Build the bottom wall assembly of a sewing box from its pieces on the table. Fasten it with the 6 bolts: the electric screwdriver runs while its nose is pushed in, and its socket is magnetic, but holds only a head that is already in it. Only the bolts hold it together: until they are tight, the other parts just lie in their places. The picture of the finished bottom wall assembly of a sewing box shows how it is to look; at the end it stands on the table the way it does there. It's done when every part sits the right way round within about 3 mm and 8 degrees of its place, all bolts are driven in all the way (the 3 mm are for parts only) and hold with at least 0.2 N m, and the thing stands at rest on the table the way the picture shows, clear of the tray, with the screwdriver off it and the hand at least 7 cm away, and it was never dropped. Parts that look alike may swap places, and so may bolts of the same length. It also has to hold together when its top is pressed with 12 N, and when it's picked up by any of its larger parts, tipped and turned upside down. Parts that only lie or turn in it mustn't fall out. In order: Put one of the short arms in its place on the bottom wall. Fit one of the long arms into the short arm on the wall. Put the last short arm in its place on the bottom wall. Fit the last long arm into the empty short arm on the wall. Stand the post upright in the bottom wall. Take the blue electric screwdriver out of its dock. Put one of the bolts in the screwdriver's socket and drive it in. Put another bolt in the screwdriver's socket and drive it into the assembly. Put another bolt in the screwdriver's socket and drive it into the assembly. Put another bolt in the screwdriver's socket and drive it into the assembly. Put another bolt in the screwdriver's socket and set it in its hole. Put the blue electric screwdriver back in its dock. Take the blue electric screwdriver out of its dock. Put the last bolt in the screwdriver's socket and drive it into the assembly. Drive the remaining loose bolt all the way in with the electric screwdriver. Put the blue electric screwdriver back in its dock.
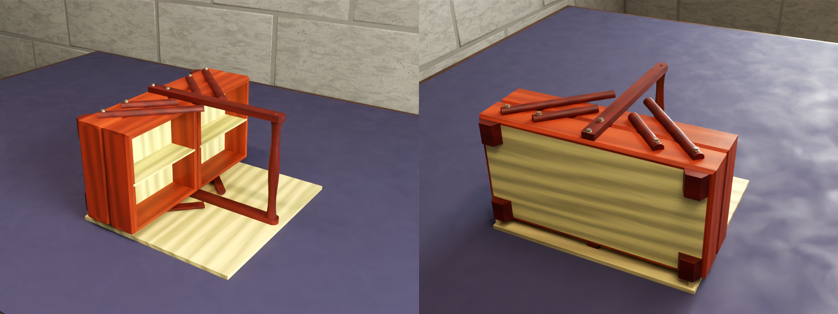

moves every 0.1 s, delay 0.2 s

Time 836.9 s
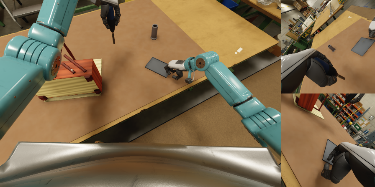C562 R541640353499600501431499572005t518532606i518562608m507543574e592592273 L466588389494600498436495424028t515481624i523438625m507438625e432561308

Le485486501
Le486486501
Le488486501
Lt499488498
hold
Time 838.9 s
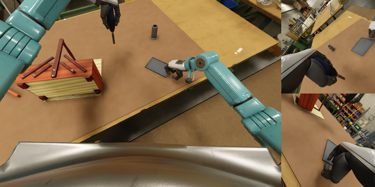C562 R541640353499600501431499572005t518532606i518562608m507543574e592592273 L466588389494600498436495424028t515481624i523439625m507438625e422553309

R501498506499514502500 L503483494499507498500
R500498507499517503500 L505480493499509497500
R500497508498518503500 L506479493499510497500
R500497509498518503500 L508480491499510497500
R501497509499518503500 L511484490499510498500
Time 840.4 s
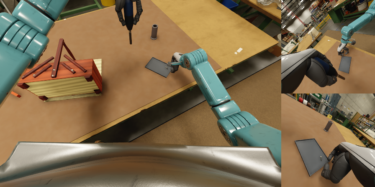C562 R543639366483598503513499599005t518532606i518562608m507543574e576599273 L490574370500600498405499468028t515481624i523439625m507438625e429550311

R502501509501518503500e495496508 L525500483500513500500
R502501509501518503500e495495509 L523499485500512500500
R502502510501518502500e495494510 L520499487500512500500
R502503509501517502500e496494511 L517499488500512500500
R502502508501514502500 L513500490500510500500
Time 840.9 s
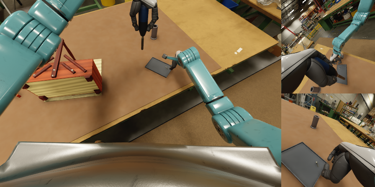C562 R544640372480597511547500588005t518532606i518562608m507543574e571597277 L504574361499600498400499492028t515481624i523439625m507438625e438549312

R502502506501510502500 L509499493500507499500
R500501503501506501500 L505498496
L502499499500501500500
R500500500
L500499500
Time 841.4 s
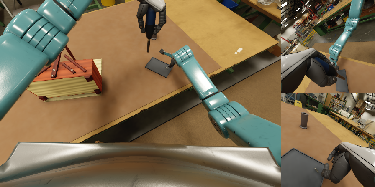C562 R544640375479597516561500579005t518532606i518562608m507543574e568596279 L508574358500600498400500503028t515481624i523439625m507438625e441549312

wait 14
Lt500487498
hold
hold
Li499510496
hold
Lm500508497
hold
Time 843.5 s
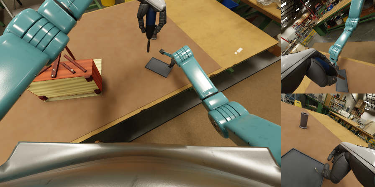C562 R544640375479597516561500579005t518532606i518562608m507543574e568596279 L508574358500600498400500503027t515481624i523439625m507439625e441549312

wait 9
Lt501487498
hold
hold
hold
Lm499508496
hold
hold
hold
hold
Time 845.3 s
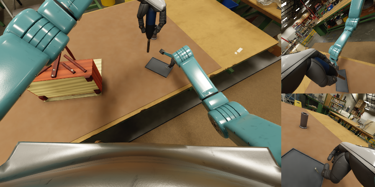C562 R544640375479597516561500579005t518532606i518562608m507543574e568596279 L508574358500600498400500503027t516481624i524439625m507439625e441549312

hold
hold
hold
hold
hold
hold
hold
hold
hold
Li498509497
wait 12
R499501499
R494505498500502500500
R488509496500504500500
R485513494500505500500
R486514494500504500500
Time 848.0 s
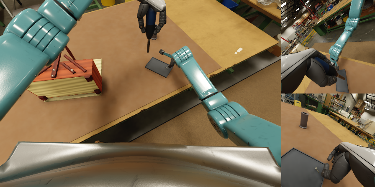C562 R543642374480597516562500578005t518532606i518562608m507543574e566596279 L508574358499600498400500503028t516481624i523439625m507439625e441549312

R492513496500503500500
R497511498
Lt500487498
R500502500
hold
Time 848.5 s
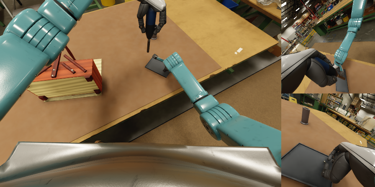C562 R538648372480597517566500575005t518532606i518562608m507543574e562597278 L508574358499600498400500503028t516481624i523439625m507439625e441549312

R500500500
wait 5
R500502500
R500504500
R500504500
R499505499
R498505497i500500501
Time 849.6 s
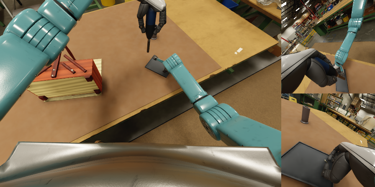C562 R538649372480596517566500575005t518532606i518562607m507543574e562597278 L508574358500600498400500503028t516481624i523439625m507439625e441549312

R496505495
R495505494
R496504495
R496504494t500499501
R496505494
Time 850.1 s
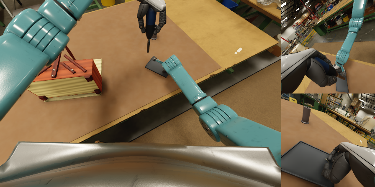C562 R537649371481596518566499575004t518533606i518562608m507543574e561598277 L508574358500600498400500503028t516481624i523439625m507439625e441549312

R497505496
Rt500498501
R500505500
R501505501
R502505502t500498502
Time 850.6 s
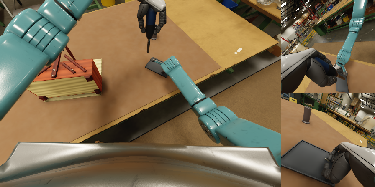C562 R536649370481596518566499575004t518533606i518562608m507543574e561598277 L508574358500600498400500503028t516481624i523439625m507439625e441549312

R502505502
R502504501499500500500
Rt499499502i499501501
hold
hold
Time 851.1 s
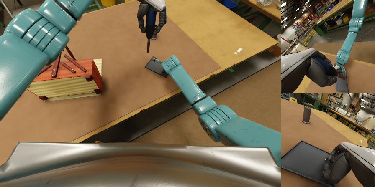C562 R537649371480596517566500575005t518532606i518561608m507543574e561598278 L508574358500600498400500503028t516481624i523439625m507439625e442549312

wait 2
Re474506489
Ri499501501
Rt500500501i500501500
hold
Rt500503501i500496500
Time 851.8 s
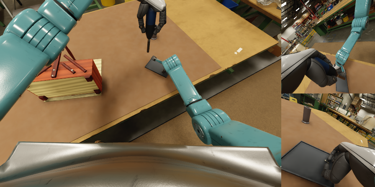C562 R537649371480596517566501575005t517532607i518562608m507543574e555599275 L508574358500600498400500503028t516481624i523439625m507439625e442549312

Rt500502499i500498499
Rt500504498i501495498m500500498
Rt500507497i501494497m500500497
Rm500500497
Rm500500497
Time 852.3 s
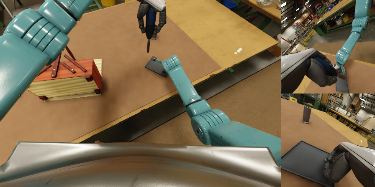C562 R537649371480596517566500575000t518536605i519558606m507543573e555599275 L508574358500600498400500503028t516481624i523439625m507439625e442549312

Rt500502500i500497500m500500497
Rm500500497
Rt500503499i500496499m500500497
Rt501504499i501496499m500500497
Rm500500497
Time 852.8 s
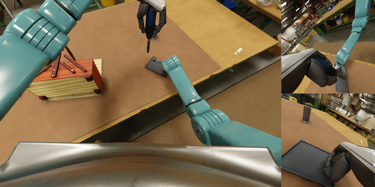C562 R537650371480597517566500575000t518540604i519554606m507543568e555599275 L508574358500600498400500503028t516481624i523439625m507439625e441549312

Rm500500497
Rt500505498i500495498m500501498
hold
Rm500501499
hold
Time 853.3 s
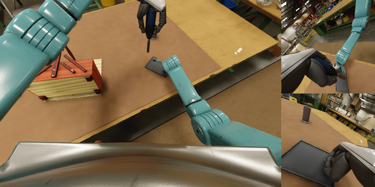C562 R537650371480596517566500575000t518540605i519553606m507544564e555599275 L508574358500600498400500503028t516481624i523439625m507439625e441549312

hold
R500501499
R500498499e505500501
R500494499
R500490500e508498503
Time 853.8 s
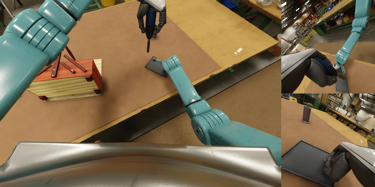C562 R537649371480597517566500575000t518541605i519553607m507545563e555599275 L508574358500600498400500503028t516481624i523439625m507439625e442549312

R500489500
R500489500e508498504
R499492500
R500494500e507498503
hold
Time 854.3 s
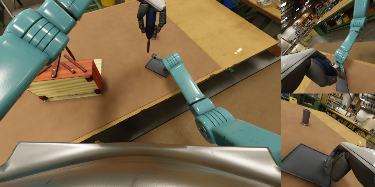C562 R537644371480597517566500575000t518540605i519553607m507545563e558599276 L508574358500600498400500503028t516481624i523439625m507439625e442549312

hold
Lt499487498i499509497
hold
Lt500487498m499509496
hold
